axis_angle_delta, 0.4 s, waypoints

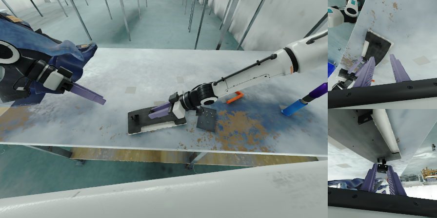R 442 13 92, 18 77 -61, -92 35 17, 29. L 481 232 174, 3 -60 -80, 76 54 -37, 44. Base. Head -6 54. Camera 144 -7 532, 58 -6 -81, -10 -99 0

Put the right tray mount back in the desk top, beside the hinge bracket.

right position: 0.4 -0.4 0.3; rotation: 0.21 -0.44 0.88 9.6; gripper: 0.0
left position: -0.7 -2.5 -0.3; rotation: -0.52 0.26 0.81 8.6
base: 0.0 0.0 0.0
